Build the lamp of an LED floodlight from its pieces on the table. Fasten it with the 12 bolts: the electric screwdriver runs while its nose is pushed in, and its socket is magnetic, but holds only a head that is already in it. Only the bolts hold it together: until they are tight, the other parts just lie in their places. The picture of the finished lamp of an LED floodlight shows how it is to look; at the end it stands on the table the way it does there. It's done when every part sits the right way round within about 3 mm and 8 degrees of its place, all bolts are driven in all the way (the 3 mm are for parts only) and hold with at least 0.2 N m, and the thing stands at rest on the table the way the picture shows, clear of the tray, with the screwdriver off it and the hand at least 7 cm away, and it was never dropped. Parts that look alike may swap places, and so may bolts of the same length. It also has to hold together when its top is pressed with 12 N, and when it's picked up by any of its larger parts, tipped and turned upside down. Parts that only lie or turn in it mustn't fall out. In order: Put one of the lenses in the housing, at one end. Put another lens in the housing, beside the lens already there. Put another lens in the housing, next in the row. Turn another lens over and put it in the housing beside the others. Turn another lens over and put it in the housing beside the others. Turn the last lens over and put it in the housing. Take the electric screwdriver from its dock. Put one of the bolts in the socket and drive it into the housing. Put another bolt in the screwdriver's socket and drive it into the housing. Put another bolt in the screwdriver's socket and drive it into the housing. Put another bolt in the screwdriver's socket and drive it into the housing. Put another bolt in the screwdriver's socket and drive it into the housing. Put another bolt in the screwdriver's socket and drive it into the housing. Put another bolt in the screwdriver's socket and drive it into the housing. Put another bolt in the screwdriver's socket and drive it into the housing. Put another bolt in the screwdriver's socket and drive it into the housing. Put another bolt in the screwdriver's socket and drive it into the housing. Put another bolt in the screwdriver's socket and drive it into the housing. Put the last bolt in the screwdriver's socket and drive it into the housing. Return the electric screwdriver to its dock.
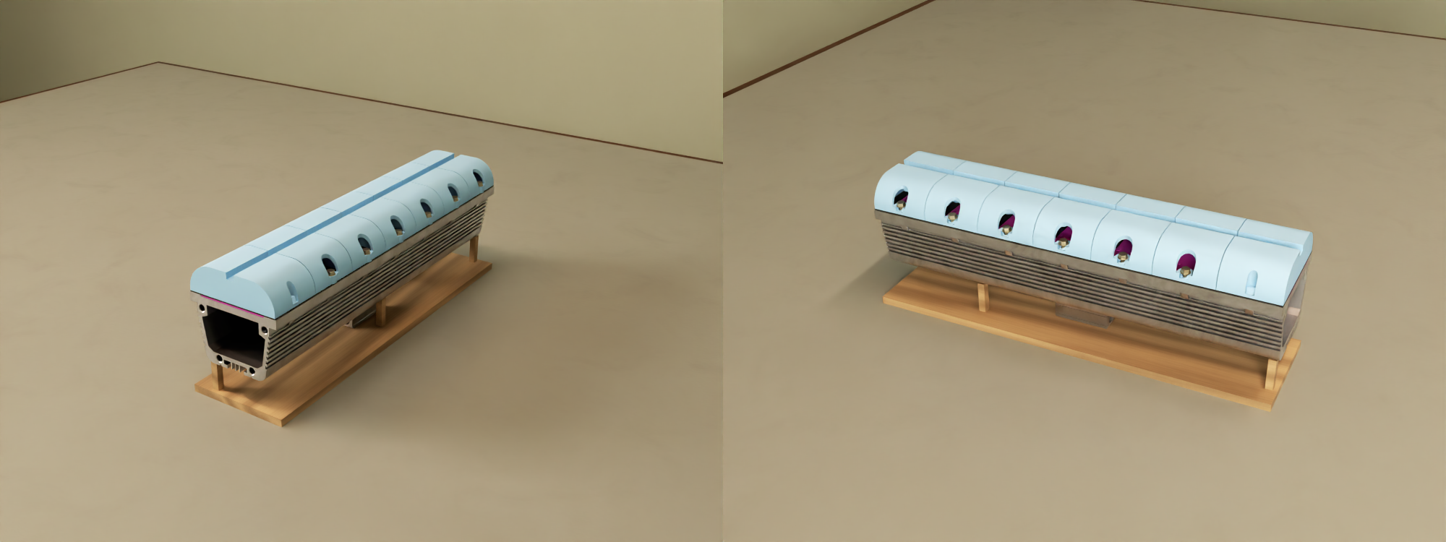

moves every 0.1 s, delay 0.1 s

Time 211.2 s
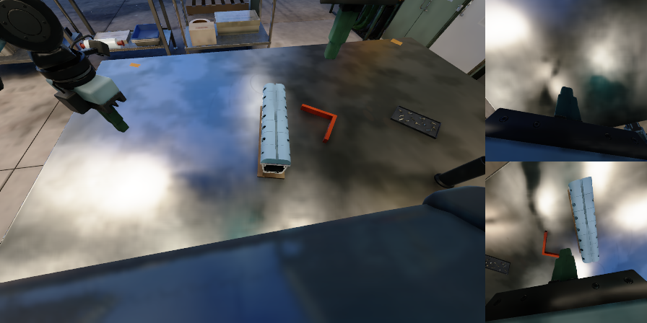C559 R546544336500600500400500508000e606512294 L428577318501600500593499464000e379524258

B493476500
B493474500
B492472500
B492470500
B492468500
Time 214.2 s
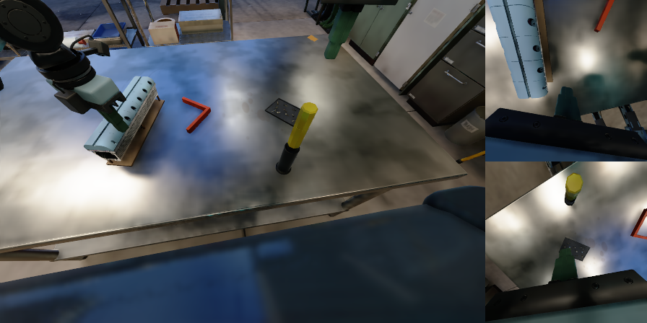C559 R546544336500600500400500508000e605513294 L428577318501600500593499464000e379524258

B493475500
B494477500
B495479500
B495482500
B496484500
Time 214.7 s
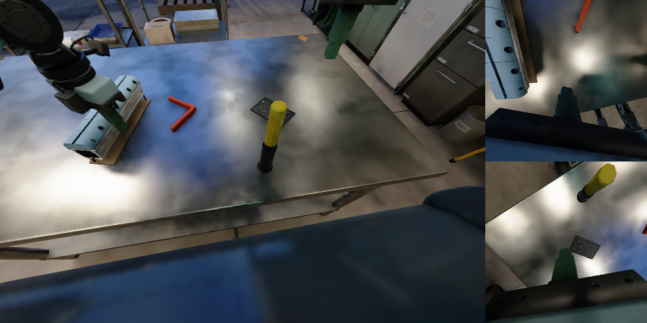C559 R546544336500600500400500508000e605513294 L428577318501600500593499464000e379524258

B496486500
B497488500
B497490500
B498493500
B499496500
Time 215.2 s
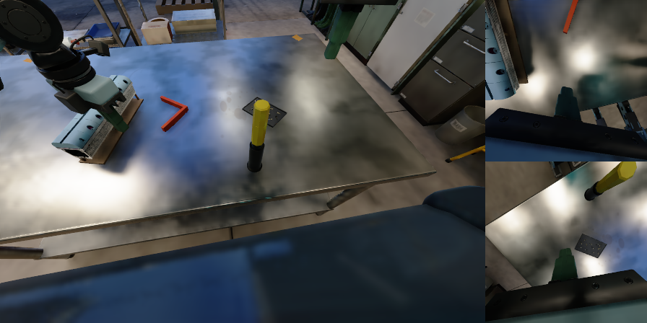C559 R546544336500600500400500508000e605512294 L428577318501600500593499464000e379524258

B500498500
hold
hold
hold
hold
hold
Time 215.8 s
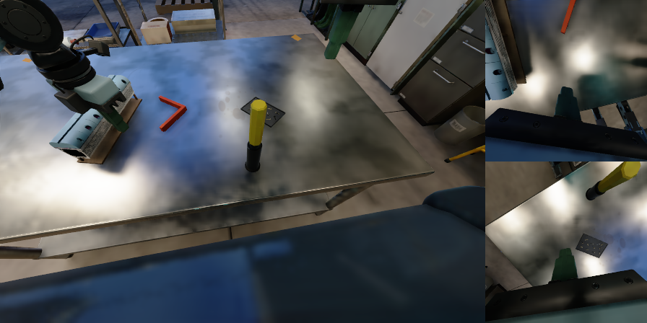C559 R546544336500600500400500508000e606512294 L428577318501600500593499464000e379524258

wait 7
L501498500
L504493500500499500500
L508485500500497500500
L512477500500495500500
L517469500500494500540
L522463500500493500540
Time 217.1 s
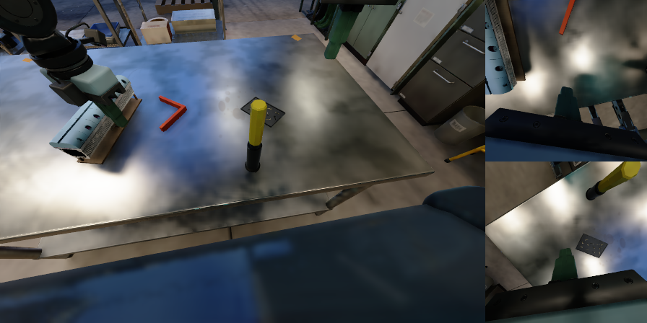C559 R546544336500600500400500508000e606512294 L431571318501600500595499468000e381522259

L525460499500492500540e518476509
L527461497500492500537
L529467496500492500500
L534476497500492500500
L540486497500492500500
